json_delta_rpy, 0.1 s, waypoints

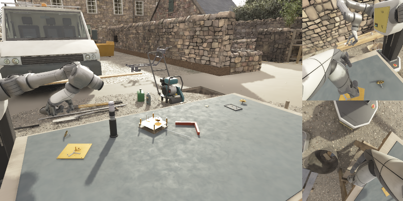R 516 86 84, 88 -3 -48, -45 27 -85, 1, tips 16 38 134, 17 64 135, 7 47 80, -11 44 71. L 527 455 186, -32 0 -95, -8 100 3, 31, tips 14 -18 123, 16 -83 124, 7 -47 80, -11 -44 71. Base. Camera 1473 452 549, -83 44 -33, 47 88 -1

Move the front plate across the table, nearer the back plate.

{"right": {"position": {"x": 0.1, "y": 0.2, "z": -0.5}, "rotation": {"roll": 0.0, "pitch": -0.1, "yaw": 0.5}, "thumb": {"thumb_x": -0.5, "thumb_y": 0.4, "thumb_z": 0.1}, "index": {"index_x": -0.1, "index_y": -0.6, "index_z": 0.0}, "middle": {"middle_x": -0.1, "middle_y": -0.6, "middle_z": -0.7}, "ring": {"ring_x": 0.0, "ring_y": -0.1, "ring_z": -0.5}}, "left": {"position": {"x": 23.0, "y": 14.5, "z": -34.2}, "rotation": {"roll": 0.1, "pitch": -2.2, "yaw": 1.8}, "grip": 0.27, "thumb": {"thumb_x": -0.1, "thumb_y": -1.8, "thumb_z": -0.5}, "index": {"index_x": 0.0, "index_y": 2.7, "index_z": -1.3}, "middle": {"middle_x": 0.0, "middle_y": -0.2, "middle_z": 0.1}, "ring": {"ring_x": 0.0, "ring_y": -0.1, "ring_z": -0.8}}, "base": {"forward": -0.1, "left": -0.3, "turn_left": 0.0}}
